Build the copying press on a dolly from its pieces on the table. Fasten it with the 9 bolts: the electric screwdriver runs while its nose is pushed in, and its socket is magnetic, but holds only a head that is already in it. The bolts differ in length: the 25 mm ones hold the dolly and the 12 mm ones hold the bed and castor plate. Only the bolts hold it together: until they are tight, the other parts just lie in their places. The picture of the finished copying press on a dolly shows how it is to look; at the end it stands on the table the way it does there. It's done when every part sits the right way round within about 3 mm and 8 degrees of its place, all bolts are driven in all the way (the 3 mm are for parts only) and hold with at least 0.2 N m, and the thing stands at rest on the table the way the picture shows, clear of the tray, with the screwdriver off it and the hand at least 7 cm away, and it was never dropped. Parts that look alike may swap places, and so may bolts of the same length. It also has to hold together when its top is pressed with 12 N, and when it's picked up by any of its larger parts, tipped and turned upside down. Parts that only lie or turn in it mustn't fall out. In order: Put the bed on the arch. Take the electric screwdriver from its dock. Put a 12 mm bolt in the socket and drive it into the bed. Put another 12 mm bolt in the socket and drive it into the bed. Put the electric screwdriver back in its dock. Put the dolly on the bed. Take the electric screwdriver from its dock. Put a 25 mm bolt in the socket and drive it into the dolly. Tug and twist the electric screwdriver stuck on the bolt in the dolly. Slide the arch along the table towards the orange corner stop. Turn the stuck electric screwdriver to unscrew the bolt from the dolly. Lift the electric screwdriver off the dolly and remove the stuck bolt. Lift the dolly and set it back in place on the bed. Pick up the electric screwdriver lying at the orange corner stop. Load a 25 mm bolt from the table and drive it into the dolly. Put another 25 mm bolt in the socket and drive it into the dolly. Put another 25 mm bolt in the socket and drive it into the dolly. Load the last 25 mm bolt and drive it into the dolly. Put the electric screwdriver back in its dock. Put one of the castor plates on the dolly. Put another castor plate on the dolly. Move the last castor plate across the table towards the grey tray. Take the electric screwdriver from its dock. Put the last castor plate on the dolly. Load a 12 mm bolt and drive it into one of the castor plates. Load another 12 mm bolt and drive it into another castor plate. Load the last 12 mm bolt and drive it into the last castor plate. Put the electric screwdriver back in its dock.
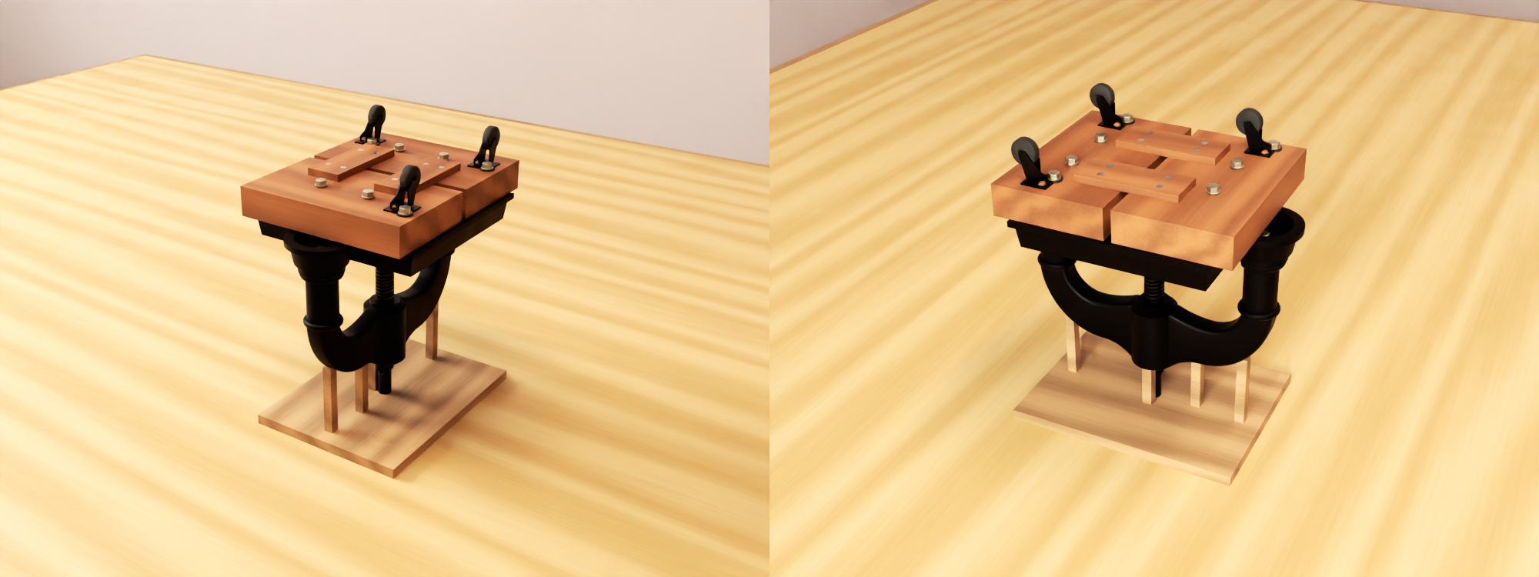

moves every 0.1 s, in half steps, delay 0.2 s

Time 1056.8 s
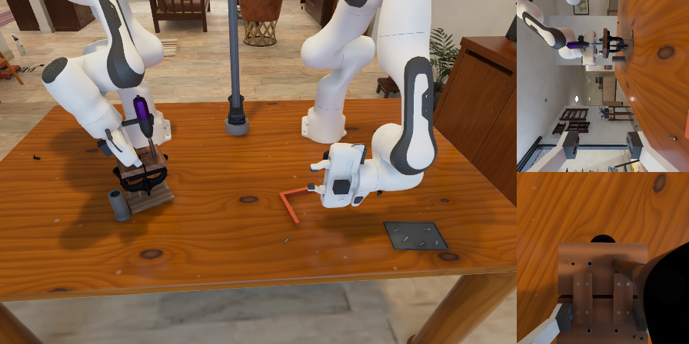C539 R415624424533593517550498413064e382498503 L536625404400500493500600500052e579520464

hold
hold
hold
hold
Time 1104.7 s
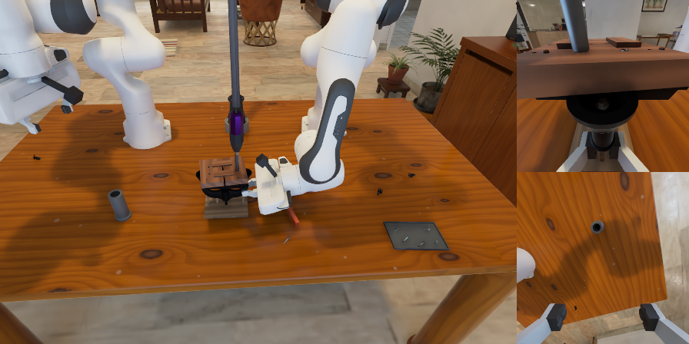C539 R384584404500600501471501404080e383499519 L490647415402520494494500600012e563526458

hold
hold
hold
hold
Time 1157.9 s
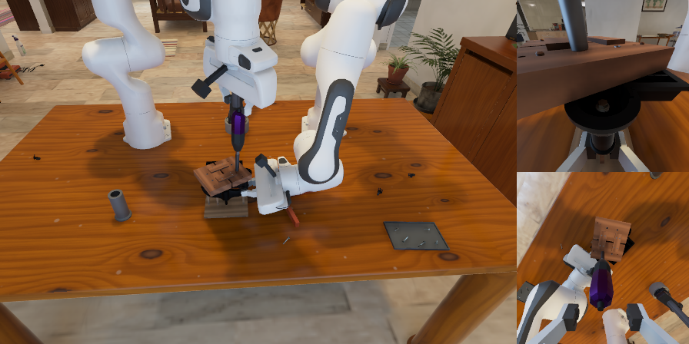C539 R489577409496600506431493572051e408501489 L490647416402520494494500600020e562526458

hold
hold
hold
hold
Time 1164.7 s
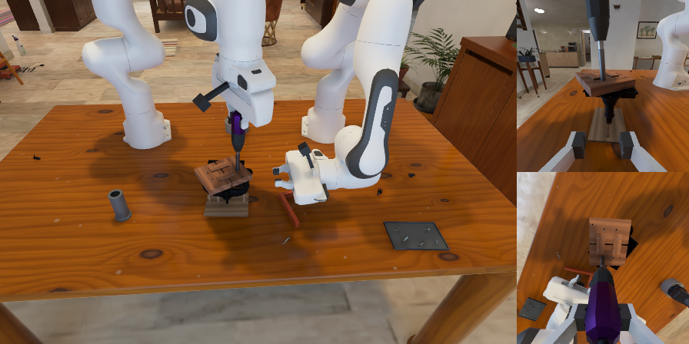C539 R490587409494600507443491582031e409502486 L513633414400501493493500600036e576521462

hold
hold
hold
hold
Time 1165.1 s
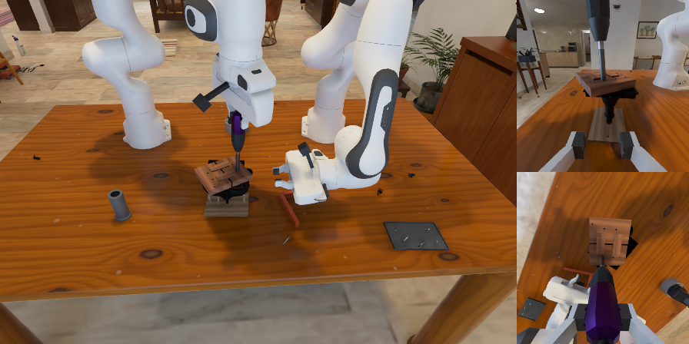C539 R490587409494600507443491582032e410502486 L513633414400501493493500600036e576521462

hold
hold
hold
hold
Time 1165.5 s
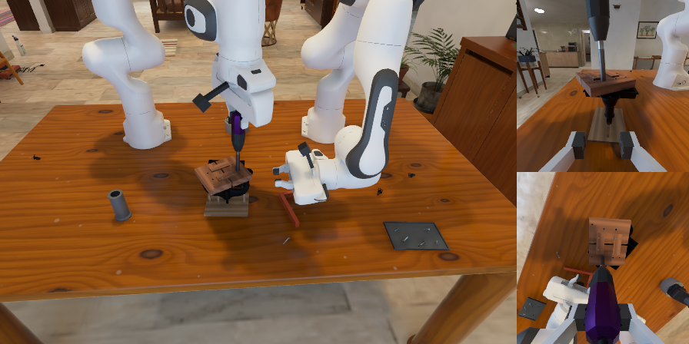C539 R490587409494600507443491582031e409502486 L513633414400501493493500600036e576521462

hold
hold
hold
hold
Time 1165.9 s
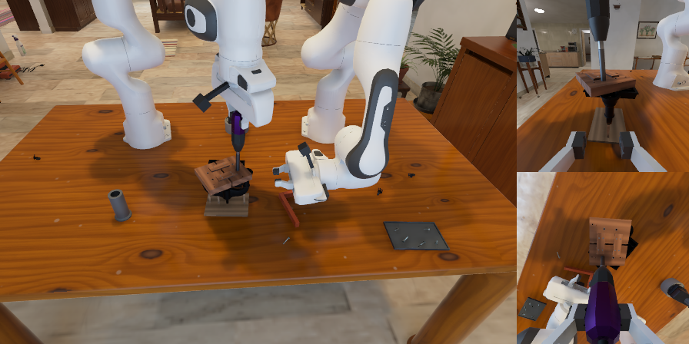C539 R490587409494600507443491582032e410502486 L513633414400501493493500600036e576521462

hold
R499506499
R499504499
R499506499
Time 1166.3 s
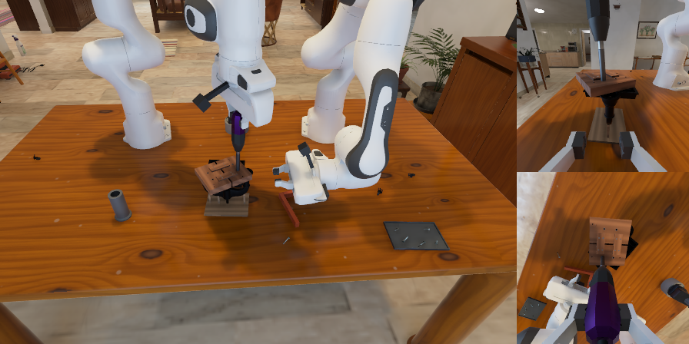C539 R490587409494600507443491582032e409502487 L513633414400501493493500600036e576521462

R499502499
hold
hold
hold
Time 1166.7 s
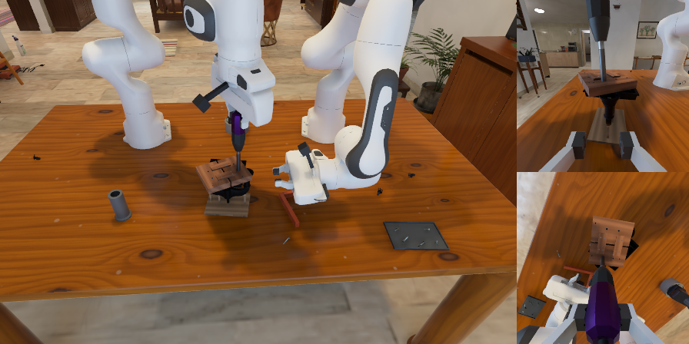C539 R490586409495600507442491581032e409502487 L513633414400501493493500600036e576521462

R500506500
R500504500
hold
hold
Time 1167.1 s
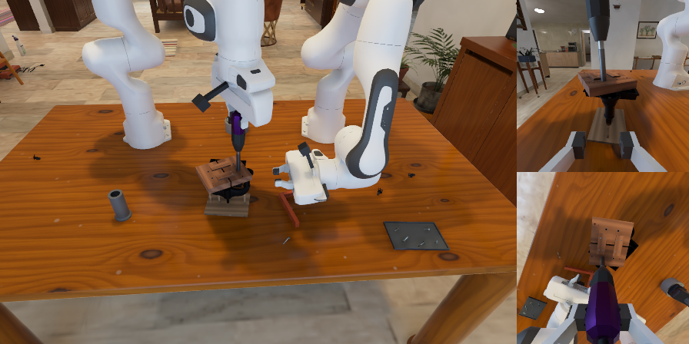C539 R490587409494600507443491582032e409502487 L513633414400501493493500600036e576521462

hold
R501506499
hold
hold
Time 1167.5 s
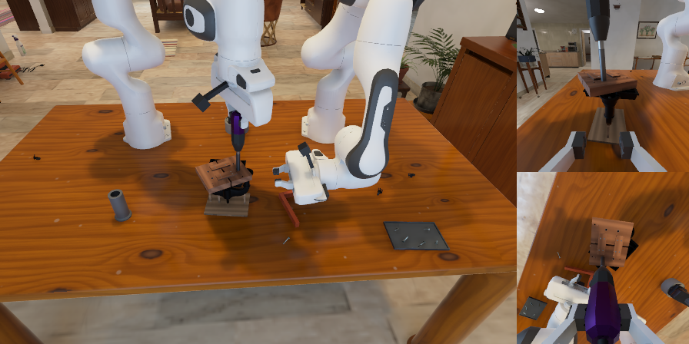C539 R490587409494600507443491582032e409502486 L513633414400501493493500600036e576521462

R500504500
hold
R500502500
hold
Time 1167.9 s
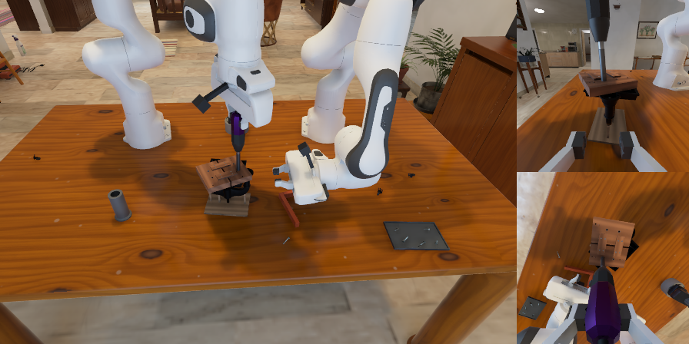C539 R490587409495600508442491581032e409502487 L513633414400501493493500600036e576521462

hold
hold
hold
hold
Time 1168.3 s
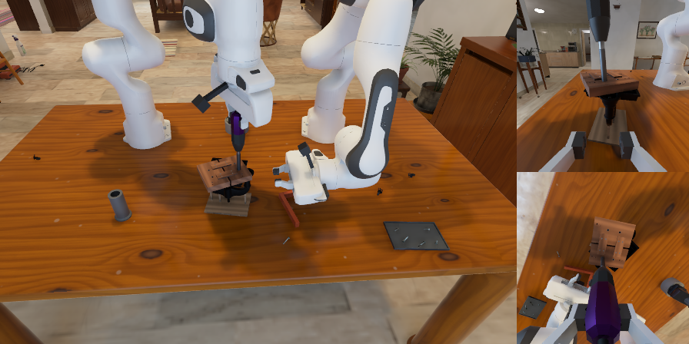C539 R490587409495600507443491581032e409502487 L513633414400501493493500600036e576521462

hold
hold
hold
hold
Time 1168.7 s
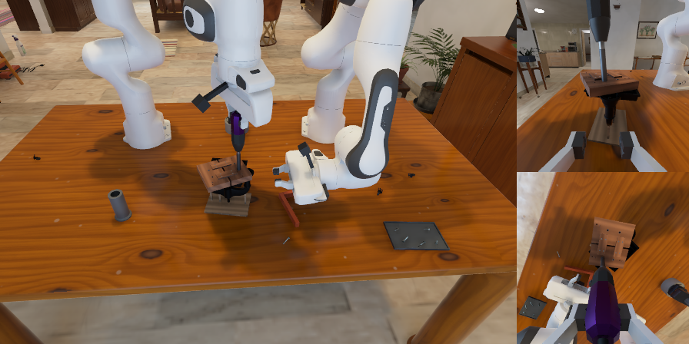C539 R490587410495600507443492581032e409502487 L513633414400501493493500600036e576521462

hold
R500504497
hold
R500506497
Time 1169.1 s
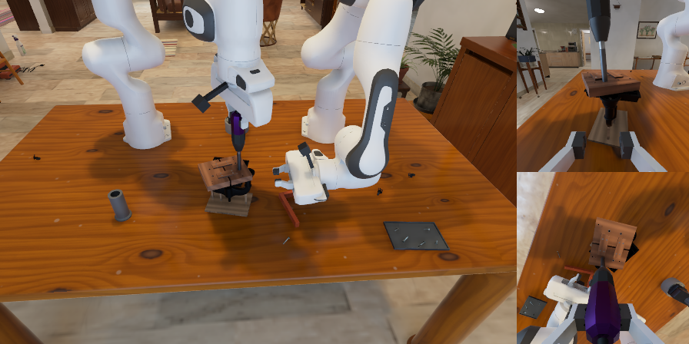C539 R490586410495600507443491581031e409502487 L513633414400501493493500600036e576521462

R500504500
R500506500
R500504497
R500504497499498501500
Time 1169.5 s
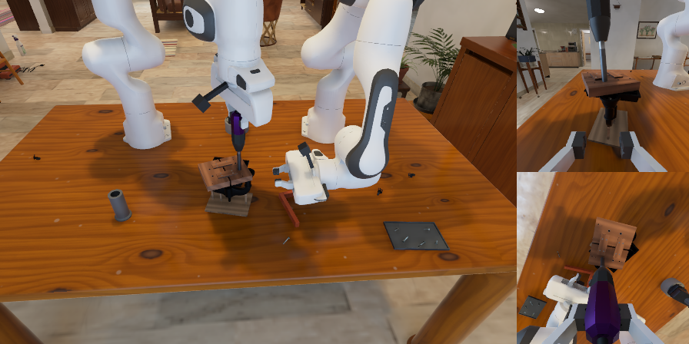C539 R490587410495600506443492582031e409502487 L513633414400501493493500600036e576521462

R501504499497492503500
R501504499496482501500
R503502500496470501500
R501506499496468501500
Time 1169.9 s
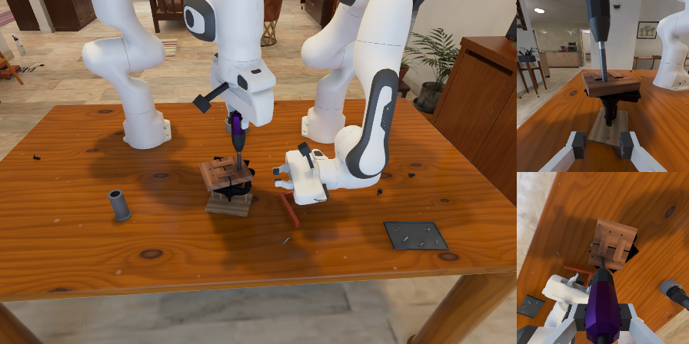C539 R490587410495600506439492579031e409502487 L513633414400501493493500600036e576521462

R504504501497464503500
R506504500497464503500
R503504500499464504500
R499508501499464504500
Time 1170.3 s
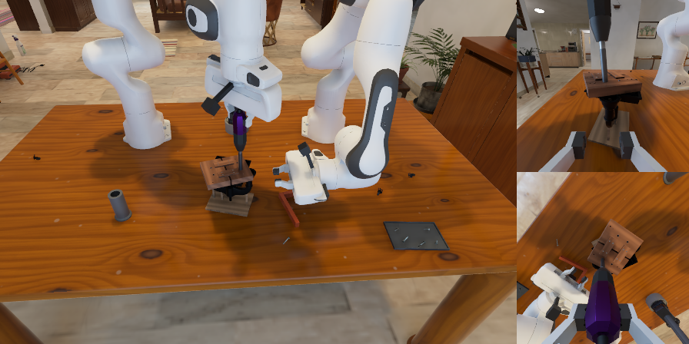C539 R491586410495600504420493560032e409502487 L513633414400501493493500600036e576521462

R500506503499462504500
R501504504497464506500
R501504504494466506500
R499504504496464507500
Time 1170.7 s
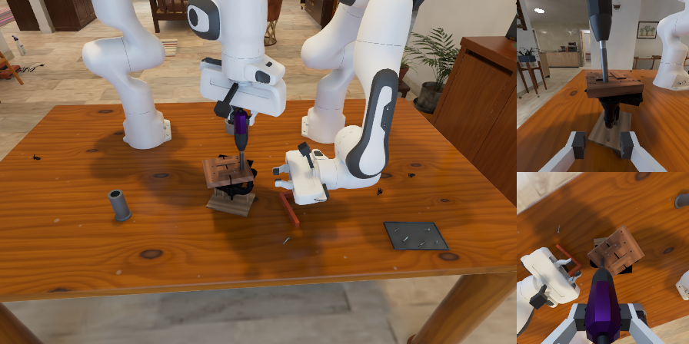C539 R492586411495600502406494533032e409502488 L513633414400501493493500600036e576521462

R499504504496462507500
R499504504496462507500
R499504504494462509500
R497504506496462510500
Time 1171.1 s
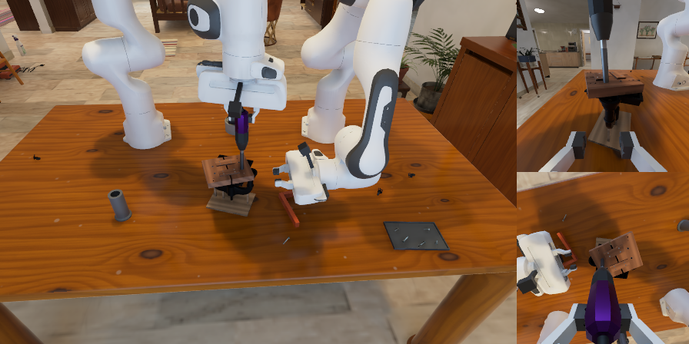C539 R492587411496600500401496510032e409501489 L513633414400501493493500600036e576521462

R497502506496462510500
R497504506496464510500
R497504506496464510500
R497504506494466509500
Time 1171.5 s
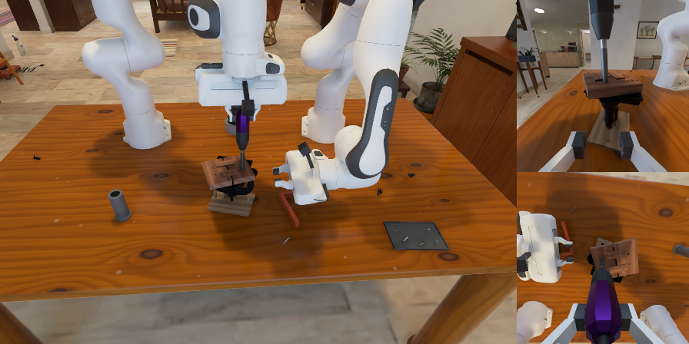C539 R492586412497600498402496482032e408501490 L513633414400501493493500600036e576521462

R497504506497472509500
R497502503496482510500
hold
R499504501496496510500
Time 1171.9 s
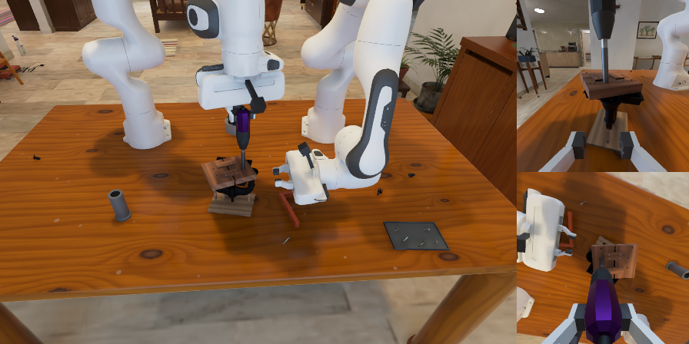C539 R492586413498600497408497460033e408501492 L513633414400501493493500600036e576521462

R497504500
hold
hold
hold
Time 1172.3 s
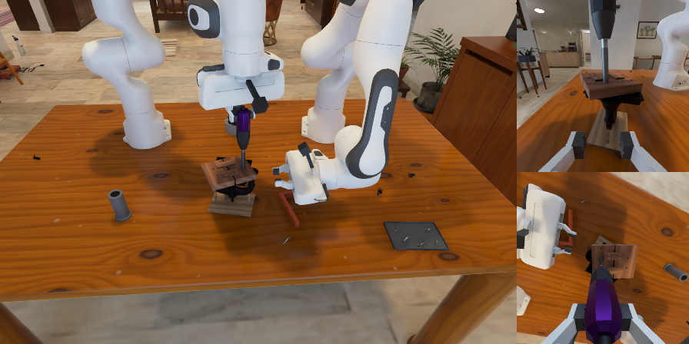C539 R492586413497600497409496458032e408501491 L513633414400501493493500600036e576521462

hold
hold
hold
hold
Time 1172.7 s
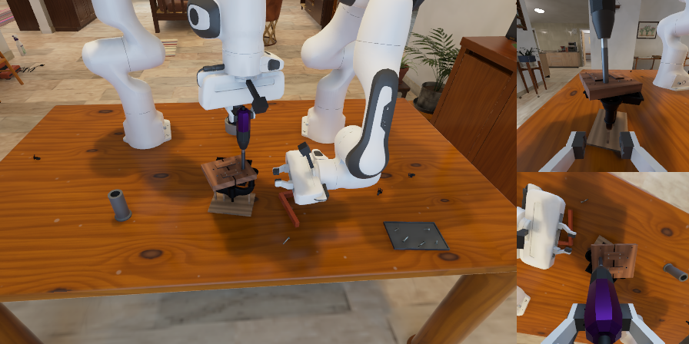C539 R492587413497600497409496458033e408501491 L513633414400501493493500600036e576521462

hold
hold
R497502500496500507500
hold
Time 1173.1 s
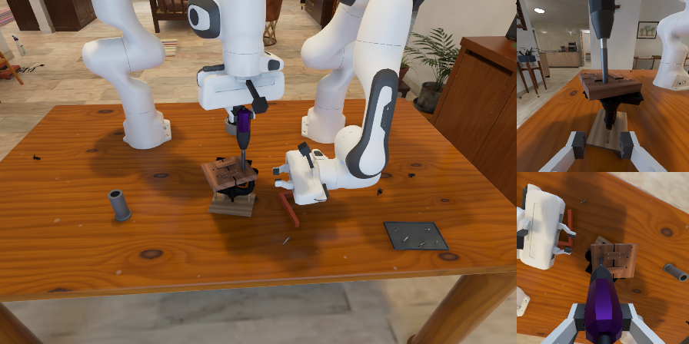C539 R492587413497600497409496458032e408501491 L513633414400501493493500600036e576521462

hold
hold
hold
hold
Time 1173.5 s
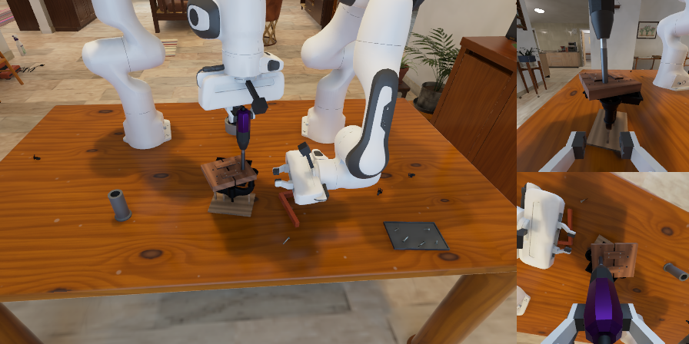C539 R492587413496600498409496458032e408501491 L513633414400501493493500600036e576521462

R500500500
hold
hold
hold
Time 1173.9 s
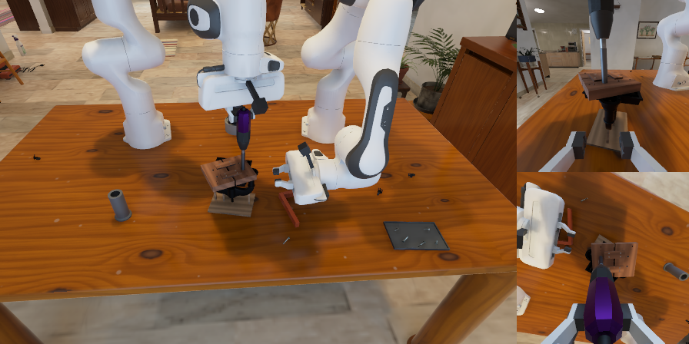C539 R492587413496600497409496458032e408501491 L513633414400501493493500600036e576521462

hold
hold
hold
hold
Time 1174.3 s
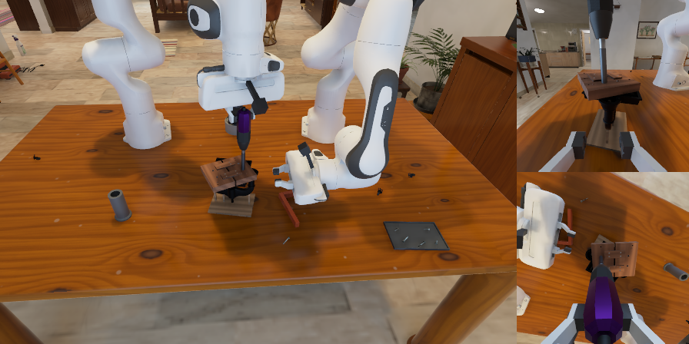C539 R492587413496600498409496458033e408501491 L513633414400501493493500600036e576521462

hold
hold
hold
hold
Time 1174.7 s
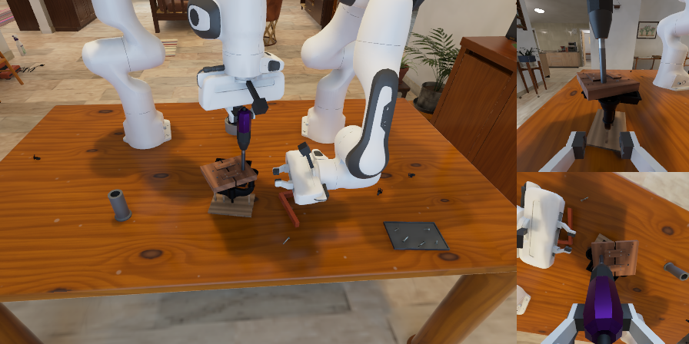C539 R492587413496600498409496458033e408501491 L513633414400501493493500600036e576521462

hold
hold
hold
hold
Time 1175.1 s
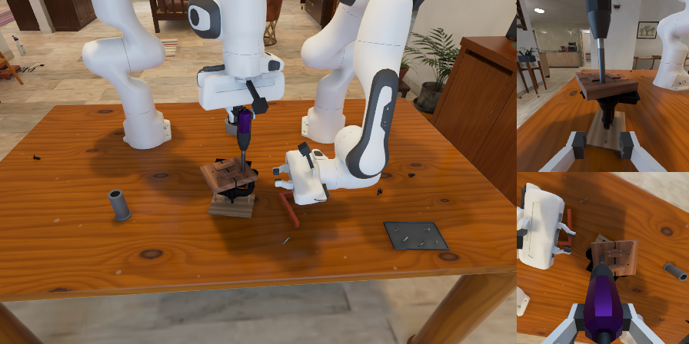C539 R492587413496600497409495458033e408501491 L513633414400501493493500600036e576521462

hold
hold
hold
hold
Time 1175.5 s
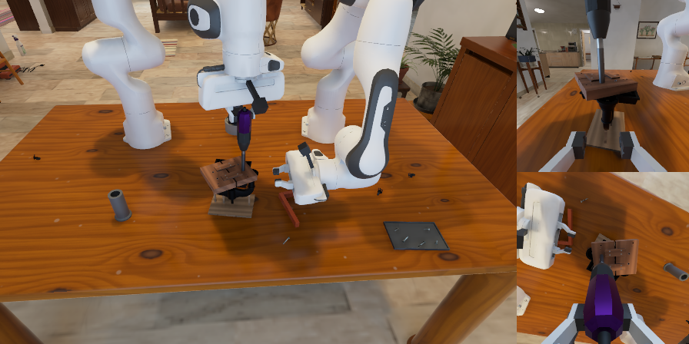C539 R492587413496600498409496458032e408501491 L513633414400501493493500600036e576521462

hold
hold
hold
hold
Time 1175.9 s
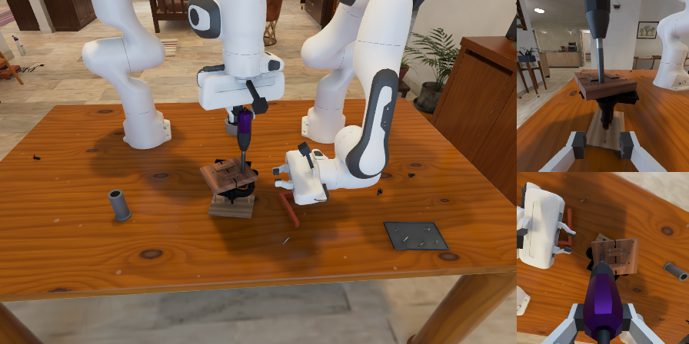C539 R492587413496600498409496458032e408501491 L513633414400501493493500600036e576521462

hold
hold
hold
hold
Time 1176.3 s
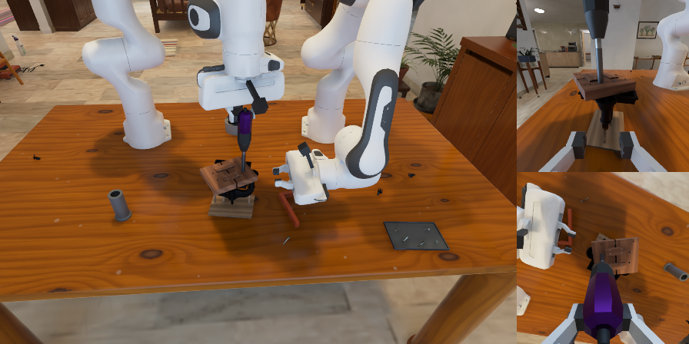C539 R492587413496600498409496458031e408501491 L513633414400501493493500600036e576521462

hold
hold
hold
R500504500497500500540
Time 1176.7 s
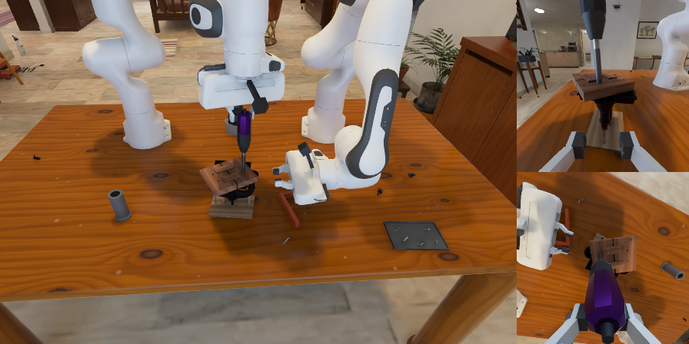C539 R492587413494600496409493458008e408501491 L513633414400501493493500600036e576521462

R501502499497500500540 L499498499500502500500
R501500499499500501540 L497498497500506500503
R500500500500500500538 L494494494500510500500
L490492493501514499500
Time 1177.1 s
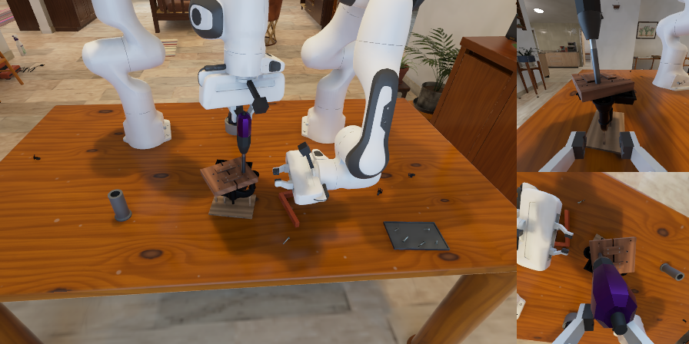C539 R492587413494600494409492458025e408501491 L513632414400501494494500600036e576521462

L487486490500520497495
L486484489500526497500
R500496500 L483480486500530497500
R500492500 L480480486501534496500
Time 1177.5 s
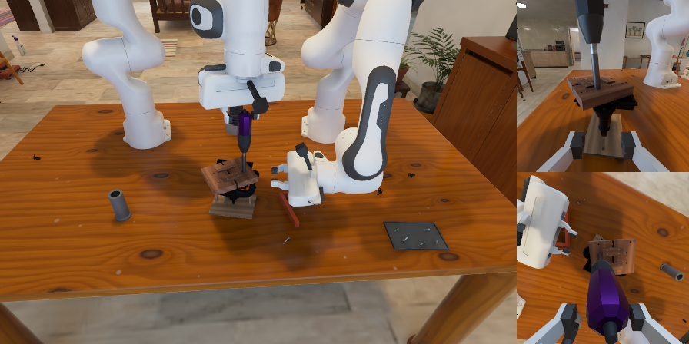C539 R492587413494600495409492458055e408501491 L511630411400502509509499600034e574522461

R503484500 L480478486501534496500
R503476500 L480478486501534496500
R503468503 L480480486500532497500
R503462503 L480484486500530497500
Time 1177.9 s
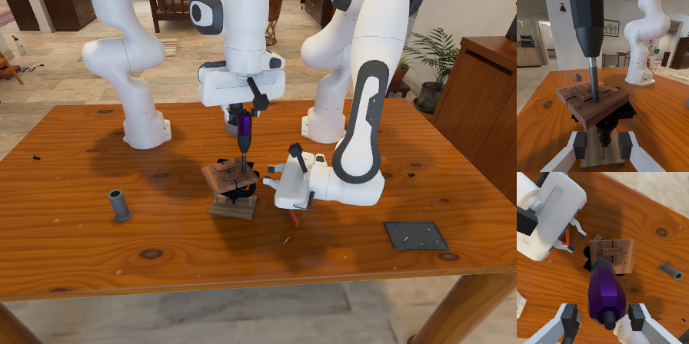C539 R492585413494600495409492458055e408501492 L507626409405505531531498595034e573524459

R503462500503500497500 L486486486500526497500
R501466493504502496500 L489488492500522497500
R500472489506502494500 L491490494500514500500
R500480489506502491500 L494494494500508500500
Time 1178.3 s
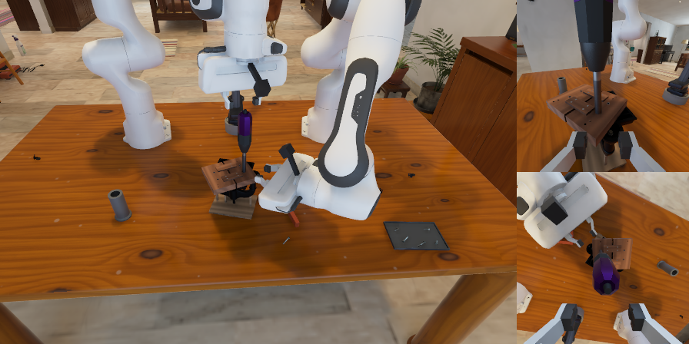C539 R493577413495600495409494458055e407500494 L503622406414507551551496586034e570528455

R499486490504502493500 L497496497500504500500
R499492493
R500496497501500499500
hold
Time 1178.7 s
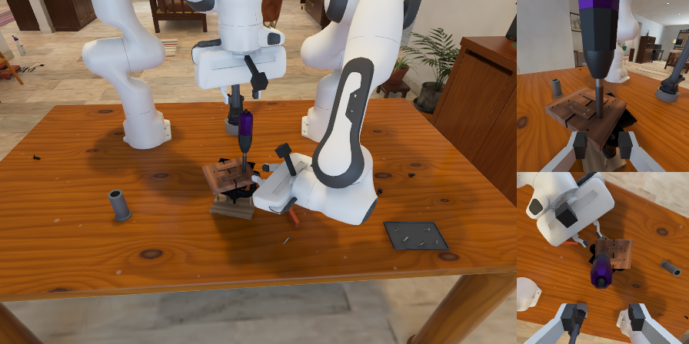C539 R492573411500600499409500459055e406500493 L502621405418508556556496583034e569530454

hold
hold
hold
hold
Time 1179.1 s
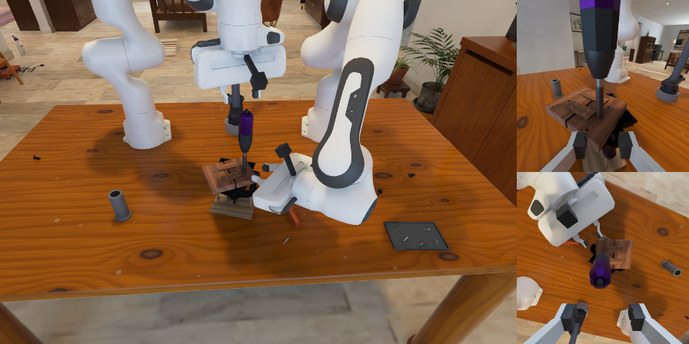C539 R492573411501600499409500459055e406500493 L502621405417507556556496583034e569530454

hold
hold
hold
hold
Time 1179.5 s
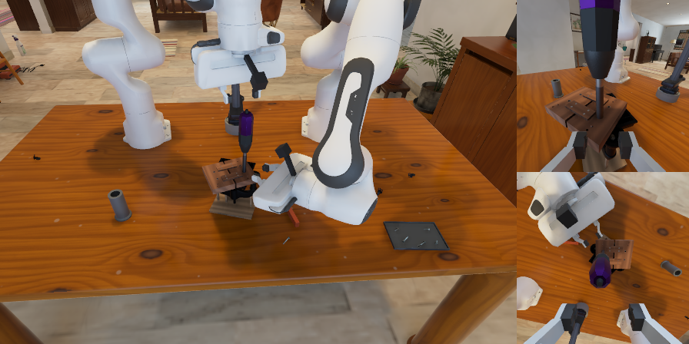C539 R492573411501600499409500459055e406500493 L502621405417507556556496583034e569530454

hold
hold
hold
hold
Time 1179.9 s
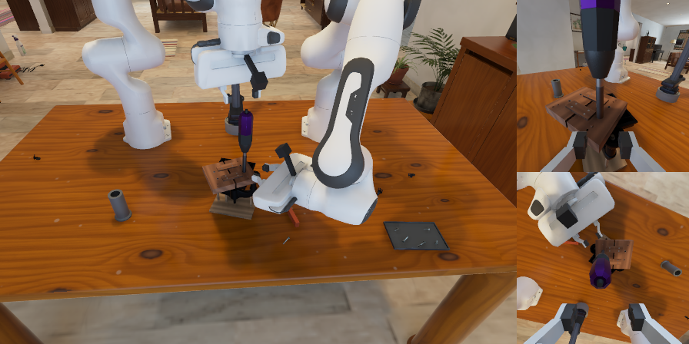C539 R492573411501600499409500459055e406500493 L502621405417507556556496583034e569530454

hold
hold
hold
hold
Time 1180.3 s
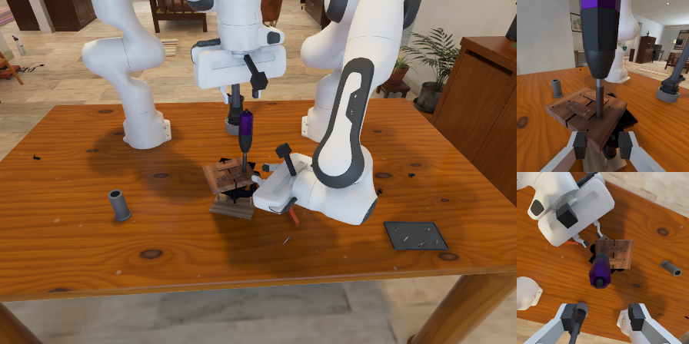C539 R492573411501600499409500459055e406500493 L502621405417507556556496583034e569530454

hold
hold
hold
hold
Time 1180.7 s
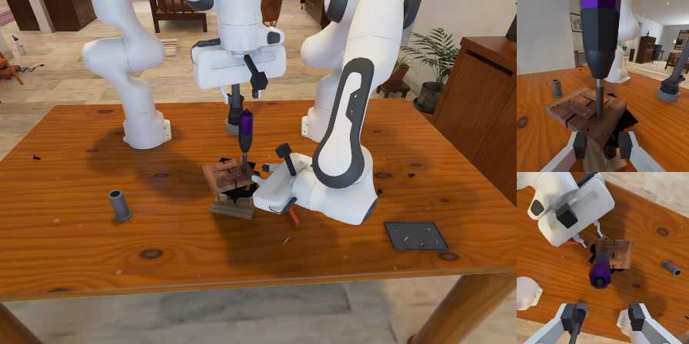C539 R492573411501600499409500459055e406500493 L502621405417507556556496583034e569530454

hold
hold
hold
hold
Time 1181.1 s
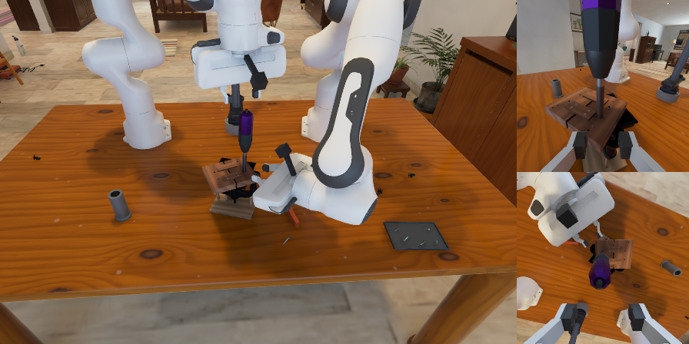C539 R492573411501600499409500459055e406500493 L502621405417507556556496583034e569530454

hold
hold
hold
hold
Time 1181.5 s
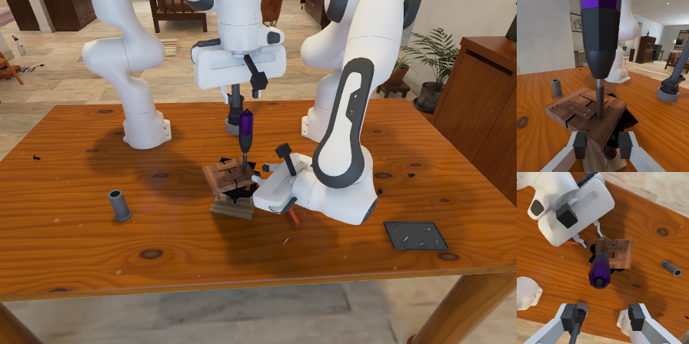C539 R492573411501600499409500459055e406500493 L502621405417507556556496583034e569530454

hold
hold
hold
hold
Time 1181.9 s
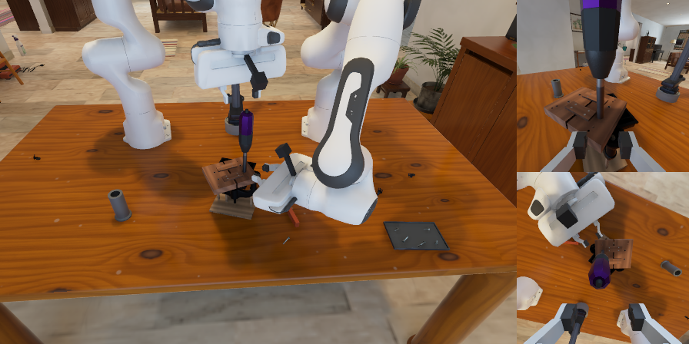C539 R492573411501600499409500459055e406500493 L502621405417507556556496583034e569530454

hold
hold
hold
hold
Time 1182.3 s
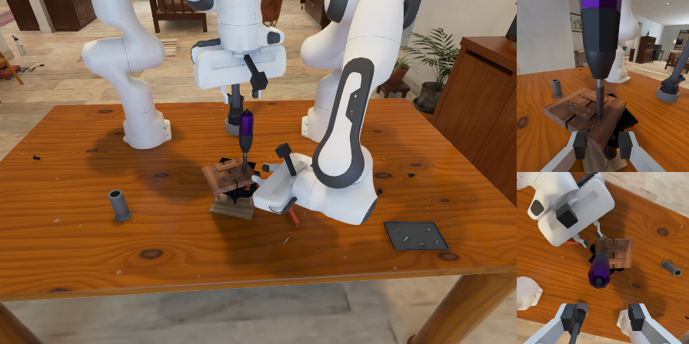C539 R492573411501600499409500459055e406500493 L502621405417507556556496583034e569530454

hold
hold
hold
hold
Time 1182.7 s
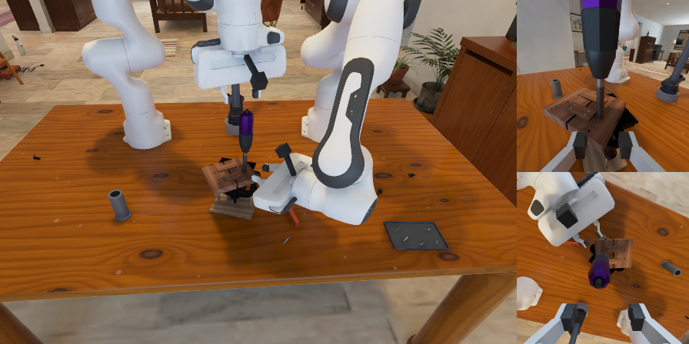C539 R492573411501600499409500459055e406500493 L502621405417507556556496583034e569530454

hold
hold
hold
hold
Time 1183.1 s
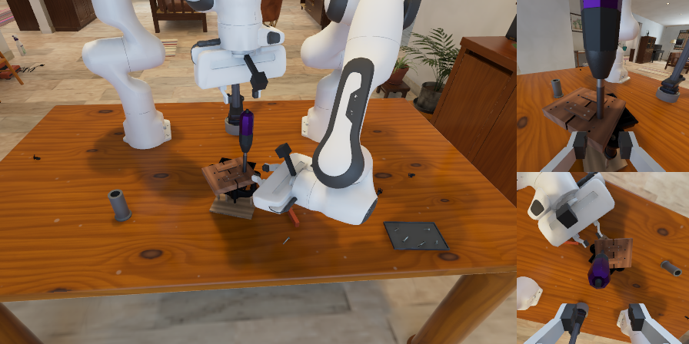C539 R492573411501600499409500459055e406500493 L502621405417507556556496583034e569530454

hold
hold
hold
hold
